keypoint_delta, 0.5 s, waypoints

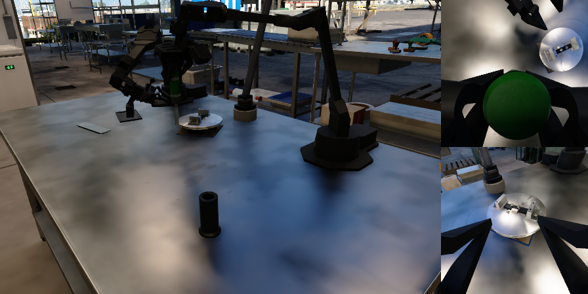R -199 317 1164, 87 47 16, 17 1 -99, 64. L -147 190 977, -28 92 26, 70 2 71, 30. Camera 438, -1 40 92, 100 3 0

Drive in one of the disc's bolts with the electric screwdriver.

L540504638526500501524500537
